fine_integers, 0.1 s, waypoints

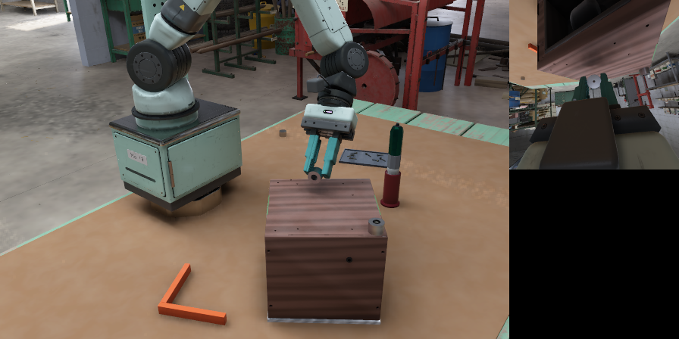R 440 -27 231, 18 -66 -73, 96 26 0, 25. Camera 890 -694 634, -61 66 -45, 75 66 -4
43990,-2667,23101,15055,19705,-5881,2479

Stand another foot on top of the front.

44349,-3129,21383,14935,19444,-6103,0
